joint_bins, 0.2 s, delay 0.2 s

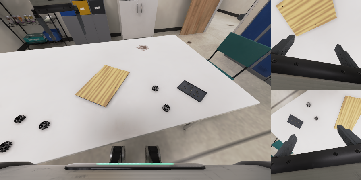R joints 140 22 -97 71 -48 115 -124, 388 -112 479, 0 0 -100, 0 100 0, 110. L joints 126 33 -125 62 -57 93 -130, 540 281 294, 0 0 -100, -49 87 0, 110. Torso joints 342. Base. Head 0 52. Camera 115 0 448, 62 0 -79, 0 -100 0

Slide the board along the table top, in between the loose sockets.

128 128 128 127 128 128 128 255 111 128 124 124 124 112 150 255 128 128 128 128 128 128
